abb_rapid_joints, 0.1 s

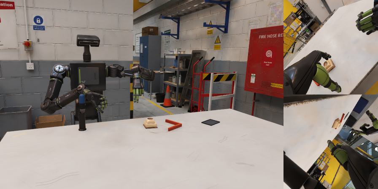R joints 37 18 -49 114 1 -60 -52, 563 -16 142, 95 -22 -22, 18 97 -19, 0, tips 64 96 80, 23 80 105, 5 84 111, -13 78 106, -32 69 91. L joints 74 64 -62 112 69 -72 31, 501 268 162, 0 1 -100, -97 26 0, 96, tips 15 11 123, 23 -104 125, 6 -104 125, -10 -40 66, -21 -40 60. Torso joints 324. Base. Camera 1832 -189 468, -92 35 -19, 35 94 1
T_ROB_R: MoveAbsJ [37.4,17.9,-48.9,113.7,1.0,-60.1,-51.7], vmax, fine, tool0;
T_ROB_R: g_MoveTo 0.0;
T_ROB_R: Set_thumb [63.9,95.6,79.7];
T_ROB_R: Set_index [23.0,80.5,105.2];
T_ROB_R: Set_middle [4.9,84.1,110.9];
T_ROB_R: Set_ring [-13.1,78.2,106.0];
T_ROB_R: Set_little [-31.9,68.6,91.2];
T_ROB_L: MoveAbsJ [73.6,64.4,-62.5,112.1,69.2,-72.2,31.2], vmax, fine, tool0;
T_ROB_L: g_MoveTo 96.0;
T_ROB_L: Set_thumb [14.6,10.7,123.3];
T_ROB_L: Set_index [23.3,-104.0,124.8];
T_ROB_L: Set_middle [5.9,-104.0,125.3];
T_ROB_L: Set_ring [-9.6,-40.1,65.8];
T_ROB_L: Set_little [-20.8,-39.6,59.6];
Set_torso [323.7];
Set_base [0.0,0.0,0.0];

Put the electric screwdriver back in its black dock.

T_ROB_R: MoveAbsJ [37.2,16.4,-49.7,113.7,-0.4,-61.1,-51.4], vmax, fine, tool0;
T_ROB_R: Set_thumb [64.3,95.0,80.4];
T_ROB_R: Set_index [23.0,80.4,105.1];
T_ROB_R: Set_middle [4.9,83.8,111.0];
T_ROB_R: Set_ring [-13.6,78.8,105.8];
T_ROB_R: Set_little [-32.2,68.4,91.3];
T_ROB_L: MoveAbsJ [73.6,64.3,-62.5,112.2,69.1,-72.2,31.2], vmax, fine, tool0;
T_ROB_L: g_MoveTo 95.9;
T_ROB_L: Set_index [24.0,-103.5,125.4];
T_ROB_L: Set_middle [6.1,-104.6,124.7];
T_ROB_L: Set_little [-20.6,-39.5,59.7];
